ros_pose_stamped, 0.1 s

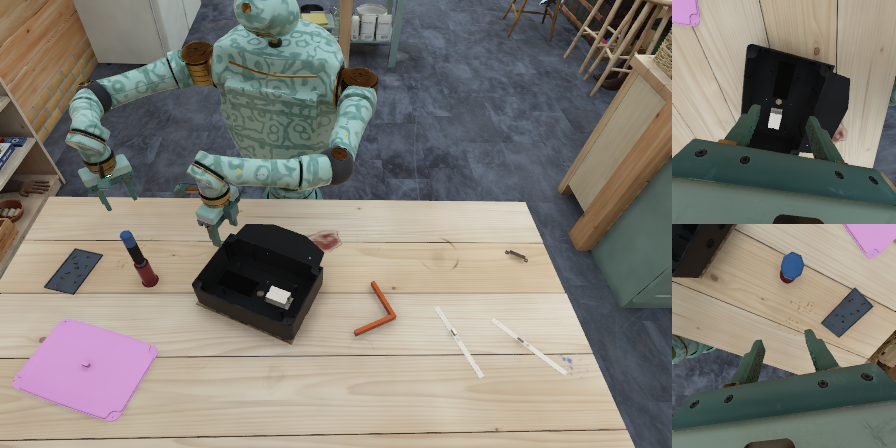R 497 -309 260, 0 1 -100, 78 -63 0, 56. L 525 1 261, -1 0 -100, -99 16 1, 65. Base. Camera 1119 395 1083, -64 -12 -76, -23 97 4
right_pose: {position: {x: 0.4969, y: -0.3093, z: 0.2601}, orientation: {x: -0.903, y: -0.431, z: -0.003, w: 0.003}}
right_gripper: {position: 0.0564}
left_pose: {position: {x: 0.5245, y: 0.0005, z: 0.2609}, orientation: {x: 0.649, y: -0.760, z: -0.004, w: 0.003}}
left_gripper: {position: 0.0646}
base: {forward: 0.0000, left: 0.0000, turn_left: 0.000}

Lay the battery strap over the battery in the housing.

right_pose: {position: {x: 0.4970, y: -0.3094, z: 0.2600}, orientation: {x: -0.902, y: -0.431, z: -0.002, w: 0.002}}
left_pose: {position: {x: 0.5246, y: 0.0007, z: 0.2608}, orientation: {x: 0.650, y: -0.760, z: -0.002, w: 0.002}}
base: {forward: -0.0024, left: 0.0133, turn_left: 0.023}
